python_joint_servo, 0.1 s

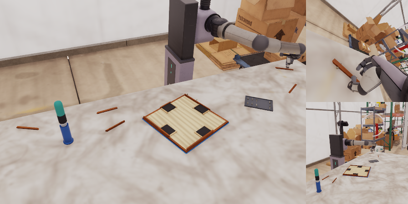R joints 96 76 68 78 -50 -54 -65, 500 -364 22, -1 2 -100, 64 77 1, 10, tips 14 23 90, 15 56 91, 5 36 63, -8 34 55. Torso joints 661. Base. Camera -861 -1488 914, 28 74 -61, 94 -35 0
arm.servo_j([1.672, 1.330, 1.190, 1.358, -0.879, -0.943, -1.131])
arm.gripper.move(0.010)
arm.move_thumb(0.014, 0.023, 0.090)
arm.move_index(0.015, 0.056, 0.091)
arm.move_middle(0.005, 0.036, 0.063)
arm.move_ring(-0.008, 0.034, 0.055)
torso.move(0.661)
base.move(0.000, 0.000, 0.000)

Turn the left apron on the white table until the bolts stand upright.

arm.servo_j([1.666, 1.290, 1.199, 1.295, -0.839, -1.015, -1.244])
arm.move_thumb(0.014, 0.024, 0.091)
arm.move_index(0.014, 0.056, 0.091)
arm.move_middle(0.005, 0.037, 0.062)
torso.move(0.656)
